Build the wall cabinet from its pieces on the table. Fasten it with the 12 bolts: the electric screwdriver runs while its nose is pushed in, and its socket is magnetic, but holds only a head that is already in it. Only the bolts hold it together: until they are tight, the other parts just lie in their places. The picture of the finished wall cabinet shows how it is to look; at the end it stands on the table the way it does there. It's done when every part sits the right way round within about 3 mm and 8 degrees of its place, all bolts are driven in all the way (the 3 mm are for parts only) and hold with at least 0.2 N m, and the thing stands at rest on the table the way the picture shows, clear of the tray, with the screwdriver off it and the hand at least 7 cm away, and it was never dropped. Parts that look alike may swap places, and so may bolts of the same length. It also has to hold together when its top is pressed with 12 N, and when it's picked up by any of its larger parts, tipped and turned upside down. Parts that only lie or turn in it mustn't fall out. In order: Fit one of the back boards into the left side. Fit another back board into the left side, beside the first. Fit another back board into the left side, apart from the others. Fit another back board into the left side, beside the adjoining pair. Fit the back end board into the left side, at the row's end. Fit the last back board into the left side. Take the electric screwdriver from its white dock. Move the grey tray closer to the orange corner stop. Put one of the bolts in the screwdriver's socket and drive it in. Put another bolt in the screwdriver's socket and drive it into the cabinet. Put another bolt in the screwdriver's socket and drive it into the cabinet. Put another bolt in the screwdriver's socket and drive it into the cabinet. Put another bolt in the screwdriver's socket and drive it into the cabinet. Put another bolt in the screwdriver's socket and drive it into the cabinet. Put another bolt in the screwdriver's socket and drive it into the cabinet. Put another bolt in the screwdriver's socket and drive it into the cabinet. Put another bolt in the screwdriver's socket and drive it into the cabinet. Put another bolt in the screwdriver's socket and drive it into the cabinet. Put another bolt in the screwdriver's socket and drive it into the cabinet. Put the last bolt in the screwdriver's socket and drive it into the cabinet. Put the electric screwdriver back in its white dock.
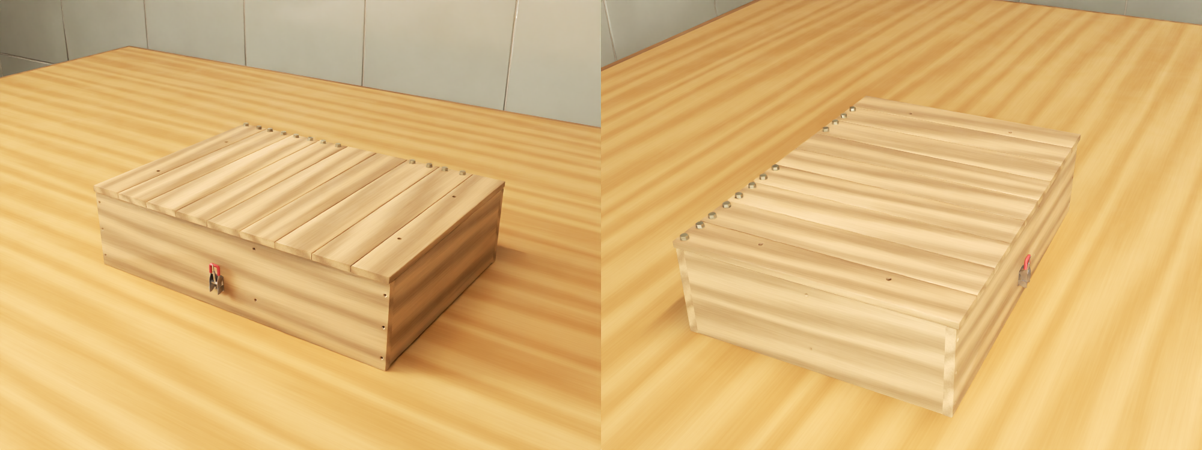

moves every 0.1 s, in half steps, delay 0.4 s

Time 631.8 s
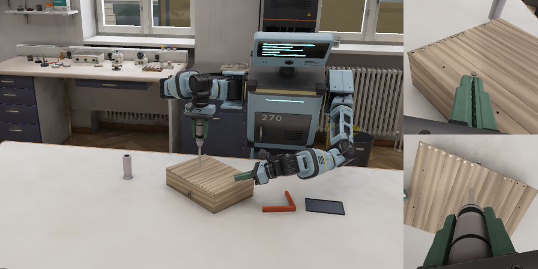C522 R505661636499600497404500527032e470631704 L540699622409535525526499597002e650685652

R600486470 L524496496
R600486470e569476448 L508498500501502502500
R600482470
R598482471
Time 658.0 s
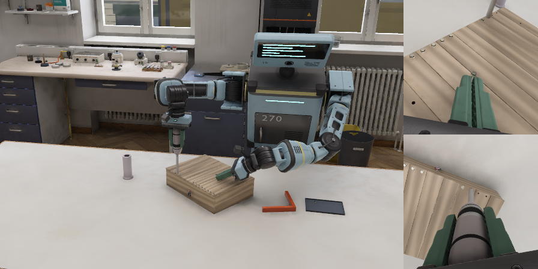C522 R479676647500600497404500527032e462637722 L520704631417551523526499597002e634679654

hold
hold
hold
hold
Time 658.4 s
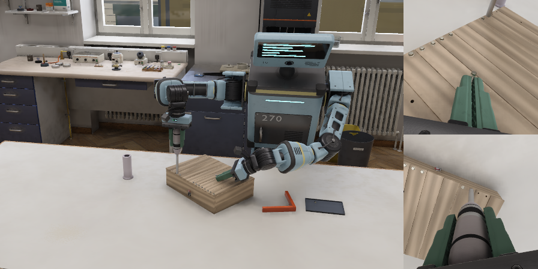C522 R479675647499600497404500527032e462637722 L520704631417550523526499597002e634679654

hold
R499504498
R499490498
R499482498
R500480500
R502474499
R506468498 L500510500
R519464493 L500506500499500498500
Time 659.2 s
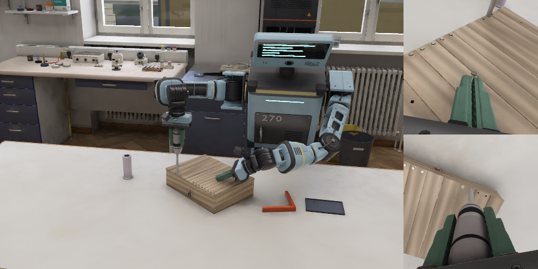C522 R479675647499600497404500527032e462637722 L520704631417550523526499597002e634679654

R543468484e513478472 L503496497501500502500
R568474477 L515488494502500508500
R589478471 L536480488504500515500
R599482468 L561480481505500519500
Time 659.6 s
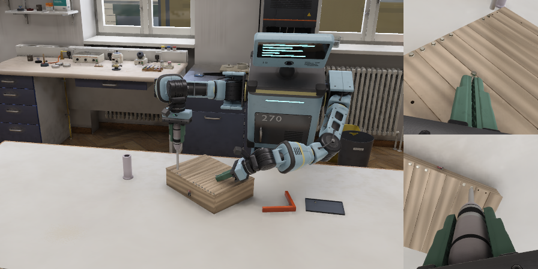C522 R480669647500600497404500527032e462635721 L520704631417550523526499597002e634679654

R601484466 L582482475506500521500
R601484466e541476437 L592482472506502523500
R601482468 L598482471506502523500
R601480468 L596482471506500521500
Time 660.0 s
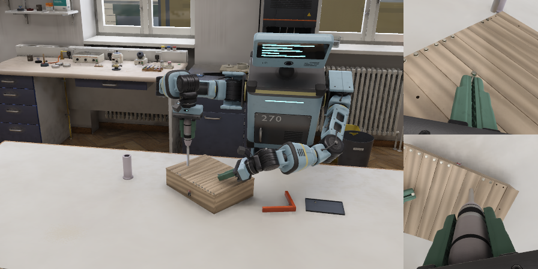C522 R493664643499600497404500527032e466631712 L523702630414545523526499597002e638682653

R601480468 L592486472506500521500
R601478468 L576482475505500519500
R602480470e568476446 L553488483503500512500
R602482470 L531494491502502506500
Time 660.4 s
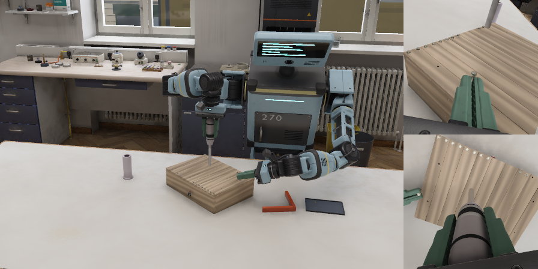C522 R515660635499600497404500527032e475626698 L542698624408530525526500597002e656689654

R601480468
R595478467 L502496499501500502500
R580488476
R560494483 L500500500
